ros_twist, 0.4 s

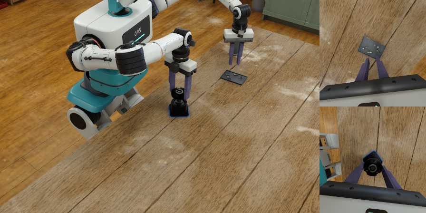R 358 -23 102, 0 0 -100, 97 -24 0, 68. L 466 360 74, 0 1 -100, -86 -50 -1, 26. Base. Camera 850 -1059 982, -38 67 -64, 87 49 0

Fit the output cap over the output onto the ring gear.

right_twist: {linear: {x: 0.001, y: -0.001, z: -0.024}, angular: {x: 0.00, y: 0.00, z: 0.00}}
right_gripper: {position: 0.058}
left_twist: {linear: {x: 0.000, y: 0.000, z: 0.000}, angular: {x: 0.00, y: 0.00, z: 0.00}}
left_gripper: {position: 0.026}
cmd_vel: {linear: {x: 0.000, y: 0.000}, angular: {z: 0.000}}
